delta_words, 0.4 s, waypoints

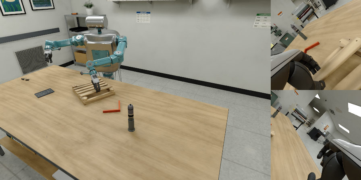R -782 497 1408, 7 91 -42, 15 -42 -89, 28, tips 16 17 106, 16 76 108, 7 44 74. L -348 690 1240, 3 100 -4, -58 5 81, 25, tips 15 -27 124, 24 -67 125, 7 -67 125. Base. Camera 761, -1 49 87, 100 2 0

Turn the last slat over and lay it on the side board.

R tipaway 0 close 1t500500500i500500500m500500499 L down 17 tipaway 0 close 15t501493498i500503499m500504499 B500500500
